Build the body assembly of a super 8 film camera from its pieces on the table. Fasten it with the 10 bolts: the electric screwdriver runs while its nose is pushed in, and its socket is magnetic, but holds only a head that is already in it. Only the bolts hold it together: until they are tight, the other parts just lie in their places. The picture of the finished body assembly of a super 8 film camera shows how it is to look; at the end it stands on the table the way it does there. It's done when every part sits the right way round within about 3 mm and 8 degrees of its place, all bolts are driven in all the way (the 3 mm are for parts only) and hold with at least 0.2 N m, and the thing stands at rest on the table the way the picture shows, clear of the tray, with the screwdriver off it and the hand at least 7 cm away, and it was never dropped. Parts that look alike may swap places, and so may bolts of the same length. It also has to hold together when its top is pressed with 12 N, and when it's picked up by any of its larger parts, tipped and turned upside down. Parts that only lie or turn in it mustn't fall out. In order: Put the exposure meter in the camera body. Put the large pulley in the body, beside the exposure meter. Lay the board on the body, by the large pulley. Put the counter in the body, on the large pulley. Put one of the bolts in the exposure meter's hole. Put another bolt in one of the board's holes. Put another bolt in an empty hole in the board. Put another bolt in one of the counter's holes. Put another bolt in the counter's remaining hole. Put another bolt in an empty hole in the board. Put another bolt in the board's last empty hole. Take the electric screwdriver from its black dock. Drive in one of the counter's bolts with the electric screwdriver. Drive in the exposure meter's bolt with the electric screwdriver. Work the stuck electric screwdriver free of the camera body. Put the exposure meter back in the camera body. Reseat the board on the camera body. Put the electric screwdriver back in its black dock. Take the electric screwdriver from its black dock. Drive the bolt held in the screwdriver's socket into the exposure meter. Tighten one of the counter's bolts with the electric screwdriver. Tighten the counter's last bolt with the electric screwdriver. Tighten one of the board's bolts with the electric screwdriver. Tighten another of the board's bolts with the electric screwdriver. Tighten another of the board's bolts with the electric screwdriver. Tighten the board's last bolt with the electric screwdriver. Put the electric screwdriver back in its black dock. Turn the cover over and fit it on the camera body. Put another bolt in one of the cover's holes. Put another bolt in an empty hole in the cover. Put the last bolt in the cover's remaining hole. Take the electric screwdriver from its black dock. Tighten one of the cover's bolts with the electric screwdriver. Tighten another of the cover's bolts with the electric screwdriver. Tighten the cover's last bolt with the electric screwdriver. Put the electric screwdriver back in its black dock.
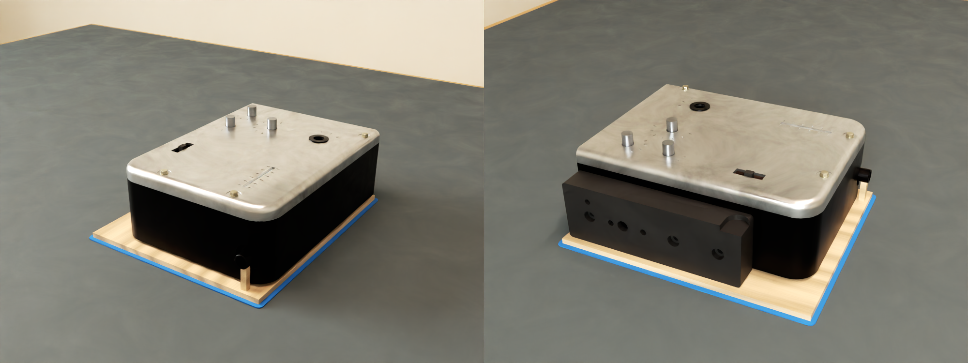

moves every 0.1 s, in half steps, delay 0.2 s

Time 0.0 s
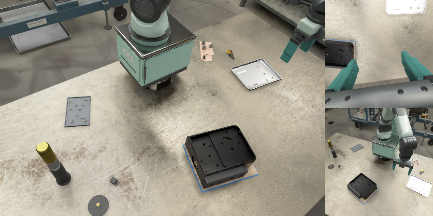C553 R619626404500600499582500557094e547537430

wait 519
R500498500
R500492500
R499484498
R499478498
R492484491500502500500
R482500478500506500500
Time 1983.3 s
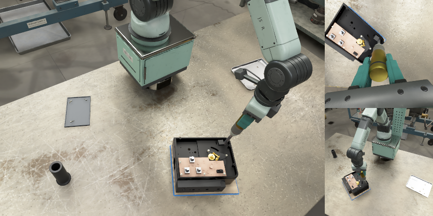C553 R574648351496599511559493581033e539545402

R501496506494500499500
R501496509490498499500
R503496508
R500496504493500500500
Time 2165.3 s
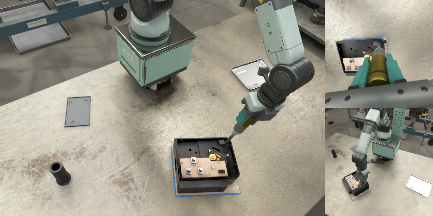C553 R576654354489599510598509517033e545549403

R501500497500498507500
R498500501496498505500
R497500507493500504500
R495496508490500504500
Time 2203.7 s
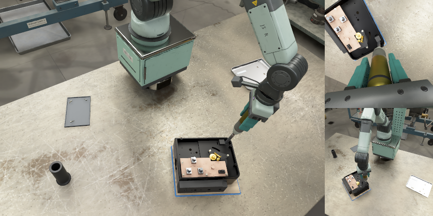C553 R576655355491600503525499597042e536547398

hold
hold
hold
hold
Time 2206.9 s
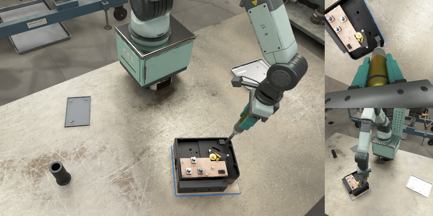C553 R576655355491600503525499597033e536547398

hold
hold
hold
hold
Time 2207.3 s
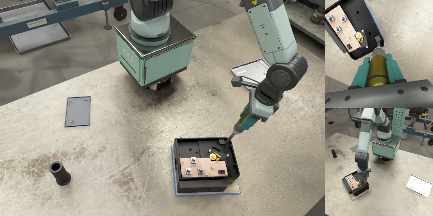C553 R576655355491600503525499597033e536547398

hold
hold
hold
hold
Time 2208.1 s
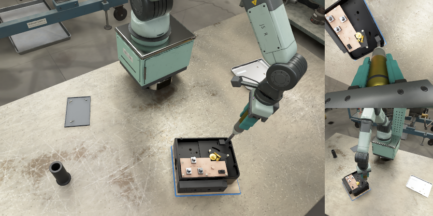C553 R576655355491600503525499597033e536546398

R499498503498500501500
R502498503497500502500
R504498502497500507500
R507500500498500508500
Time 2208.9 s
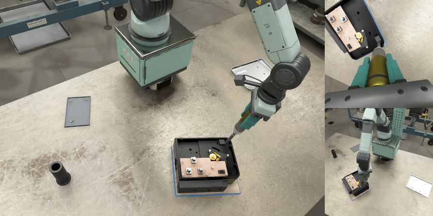C553 R577656355488599502525501597033e538547399

R494498506495500496500
R493498507494500494500
R493496504
R498498501
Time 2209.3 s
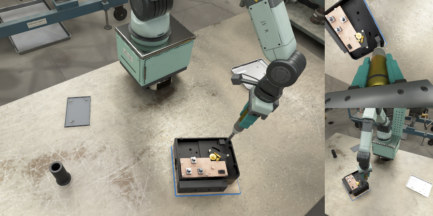C553 R576655356491600500525503597033e537545400

R503498498499500503500
R507500496501500506500
R505498497
hold
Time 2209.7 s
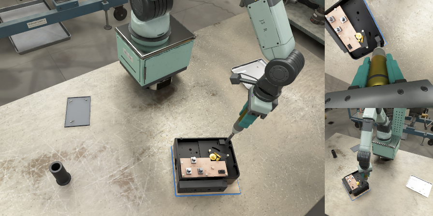C553 R576655356491600500525503597033e536545400

hold
hold
hold
hold
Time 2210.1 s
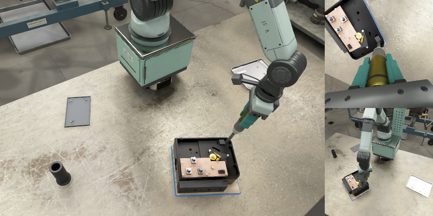C553 R576655356490599500525502597033e537546400

hold
hold
hold
hold
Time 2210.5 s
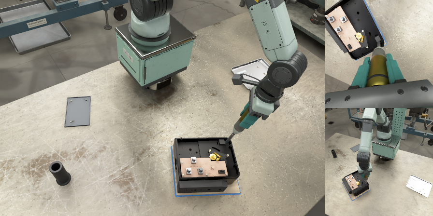C553 R576655356490599500525502597033e537546400

hold
hold
R501500502497500502500
R502500503495500503500
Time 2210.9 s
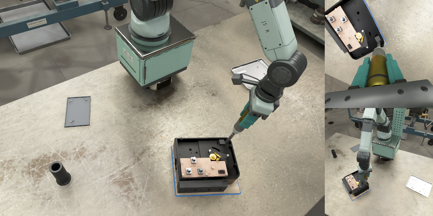C553 R577655356490599500525502597033e537546400

R504500502496500505500
R507500500497500507500
R506500499497498507500
R506498499
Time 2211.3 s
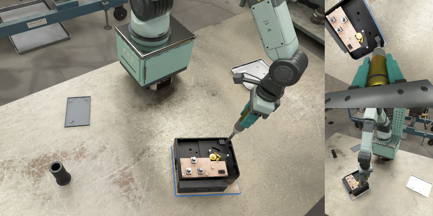C553 R577655356488599499526504597033e538546401

R503498501497500502500
R497498502493500497500
R493498504492498495500
R492498505491498494500
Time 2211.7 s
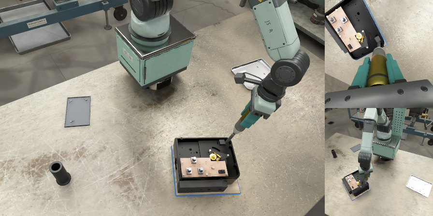C553 R577655356488599499526504597033e538546401

R495496503
R498498501494500499500
R502498499497500502500
R507498496499500506500
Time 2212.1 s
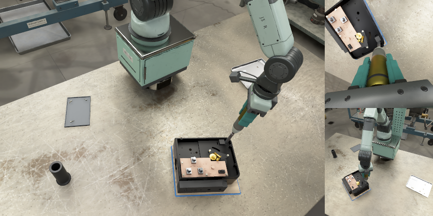C553 R576655357491600497525505597033e536544402

hold
R503500498
hold
R503498501
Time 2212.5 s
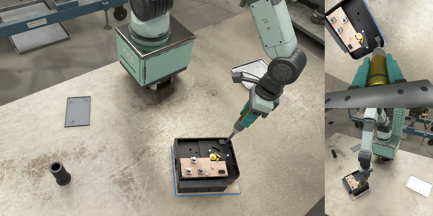C553 R577655356489599498526504597033e538545401

hold
hold
hold
hold
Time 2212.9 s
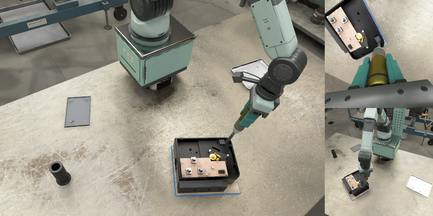C553 R577655357489599498526505597033e538545401

R502500499
hold
hold
hold
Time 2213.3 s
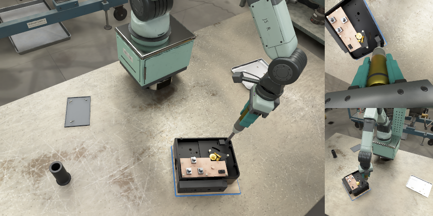C553 R577655356489599499526504597033e538545401

R501500502
R501498502493498500500
R504498502491498501500
R507500500493498504500
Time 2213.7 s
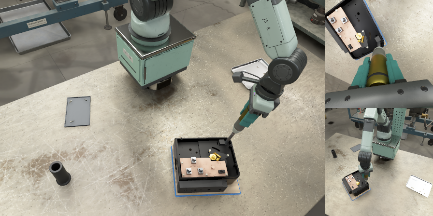C553 R577655357489599498526505597033e538545401

R509500499492500505500
R508500497493500504500
R504498500
R498498501491498496500
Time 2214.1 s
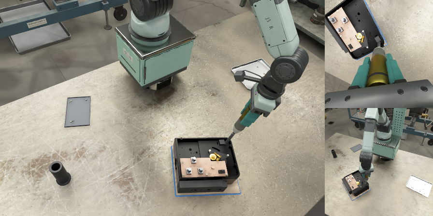C553 R577655357487599497526506596033e539545402

R492498503489498493500
R494498501490498492500
R496496500491498494500
R498498501
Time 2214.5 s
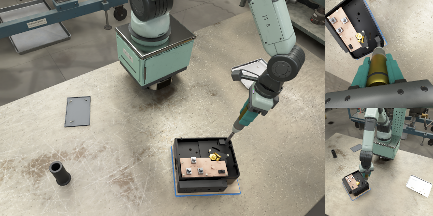C553 R576655358490599496526506596033e537543403

R502498499492500498500
R508498497492500503500
R510500496494500506500
R510500494496498505500
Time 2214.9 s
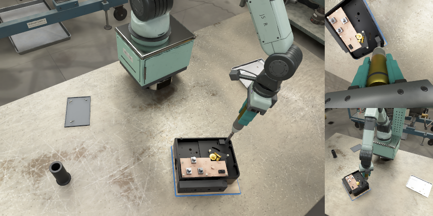C553 R576655358490599496526507596033e537543403

R508498495495498503500
R508500497
R504498500
R500498500491500496500
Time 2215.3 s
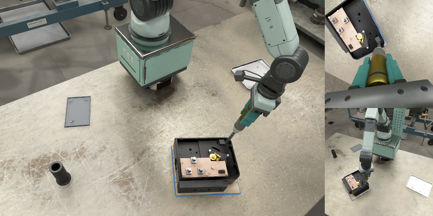C553 R577655357486599497525506597033e539545402

R496496500491500494500
R494496501490498492500
R497498502489498493500
R497498502
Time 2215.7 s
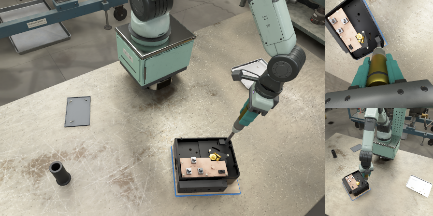C553 R576654357489599496526506596033e538544403

R502498499492500498500
R507500496495498503500
R511500495494498506500
R511500495494500506500
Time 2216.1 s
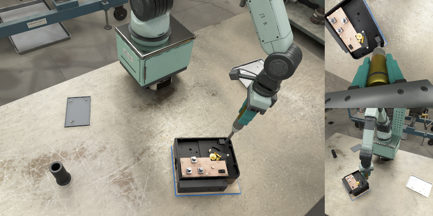C553 R576654358490599496526506596033e537543403

R511500495496500505500
R508498495
R503498498
R500498500491498496500
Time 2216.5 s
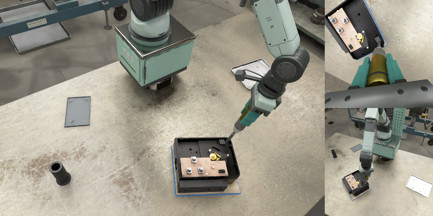C553 R577654357486599497525506597033e539545402

R495498503489498493500
R494500501490498492500
R496496500490500492500
hold
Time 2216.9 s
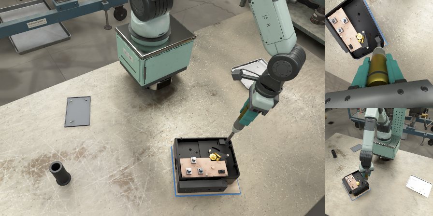C553 R576654358490599496525506597033e537543403

R502498499492498498500
R508498497492498503500
R510500496
R505500497493500500500
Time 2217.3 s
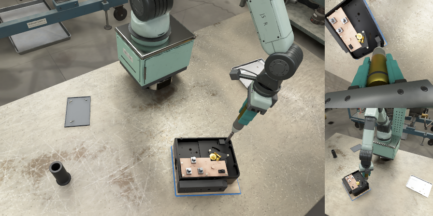C553 R576654358490599496525506596033e536543403

hold
R503498498
R503498498493498500500
hold
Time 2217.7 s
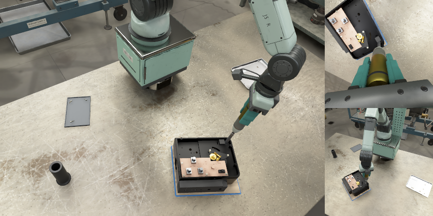C553 R576654358489599496526507596033e538544403

hold
hold
hold
hold
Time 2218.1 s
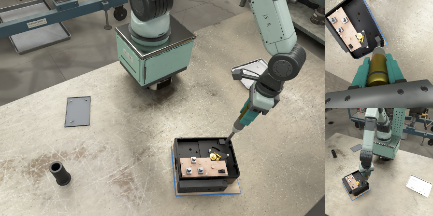C553 R577654358489599496525507597033e538544403

hold
hold
hold
R502498499
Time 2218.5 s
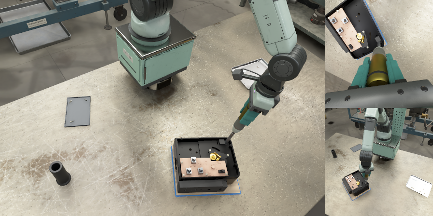C553 R576654358488599496526507596033e538544403

R503496498
R507498500494500501500
R511498498495498503500
R511498498495498503500
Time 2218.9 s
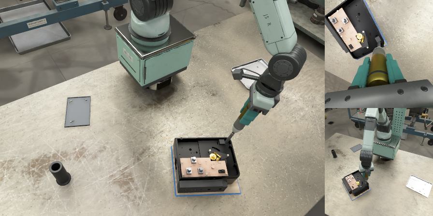C553 R577654358488599496526507596033e538544403

hold
R501498502493500497500
R495498503492498491490
R495498503492498491490
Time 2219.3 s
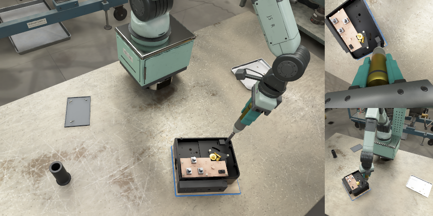C553 R577654358486599496526507596033e539544403

R497496502492500491490
R497498502493500493490
R498500501492498495467
R504498500496498500500
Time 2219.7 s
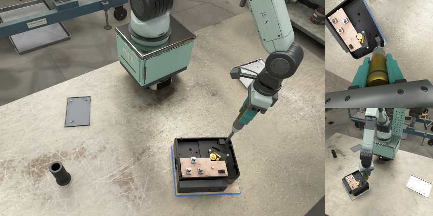C553 R576654358491599495526507596033e537543404

R510500496496500505500
R512500497496500505500
R511500498496500505500
R509500499495498503500
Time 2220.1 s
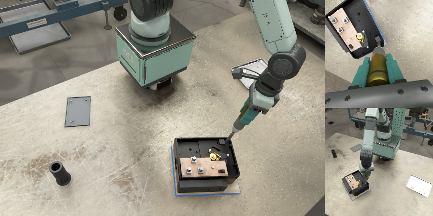C553 R577653358488599496525507596033e537543404

hold
R501498502493498497500
R494498501493500493500
R492498503492500491500
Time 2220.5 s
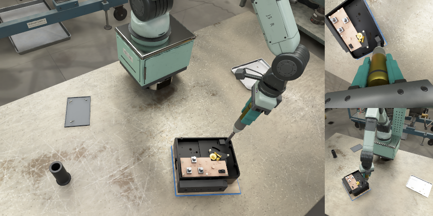C553 R577653358486599497525507597033e539544403

R497496502493500493500
R497496502
hold
R503498498496500500500
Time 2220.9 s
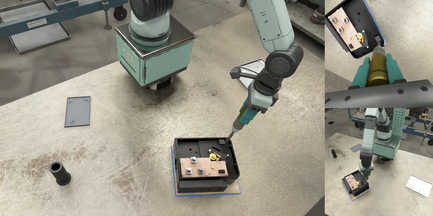C553 R576653358491599495526508596033e536542404

R508500497496500505500
R510500496497498507500
R510500496497498507500
R510500496
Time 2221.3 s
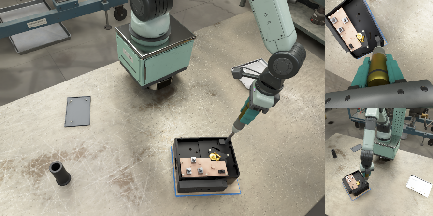C553 R577653358488599496525507597033e538543404

R506500499
R500498500493500497500
R497498502493500493500
R493498504493500493500
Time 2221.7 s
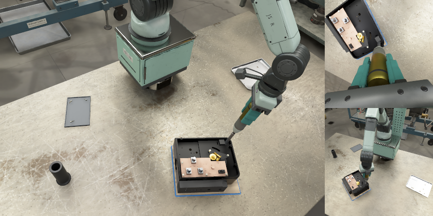C553 R577653357487599496525507597033e539544403

R495496503494500494500
R497498502494500494500
R498498501494498499500
R504498500497498502500
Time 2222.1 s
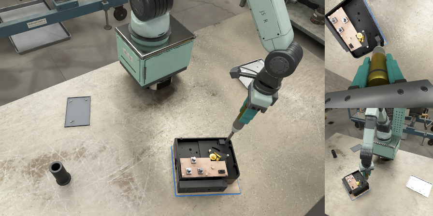C553 R576653358491599495526507596033e536542404

R508500497498500504500
R506500499
hold
R503498501
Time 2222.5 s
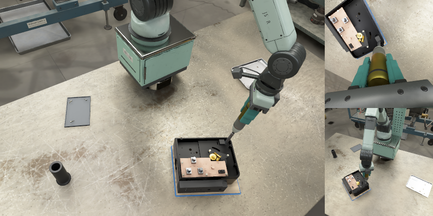C553 R577653358489599495525507596033e537543404

hold
hold
hold
hold
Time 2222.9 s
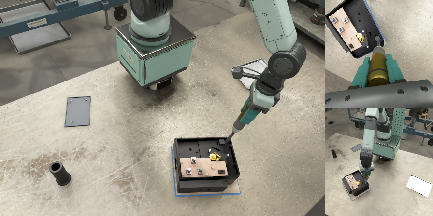C553 R577653358489599496525507596033e537543404

hold
hold
hold
hold
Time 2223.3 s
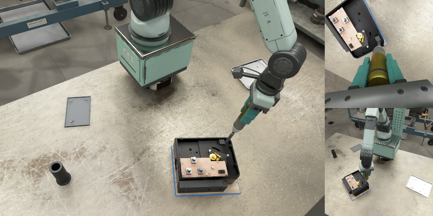C553 R577653358489599496525507596033e537543404

hold
hold
R503500501493500500500
R506500501492498503500
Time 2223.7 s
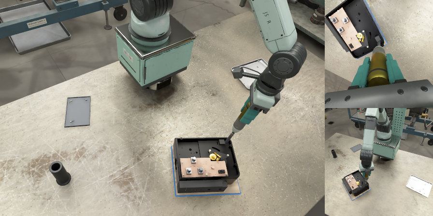C553 R577653358489599496526507596033e537543404

R510500501494498506500
R509500499
R507498500495500503500
R503498501493500500500
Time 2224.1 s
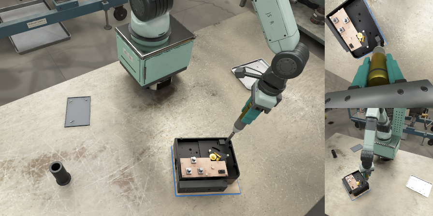C553 R578653358486599496525508596033e538544404

R497498502492498495500
R493498504493498493500
R493496504491498494500
R495498503491500494500
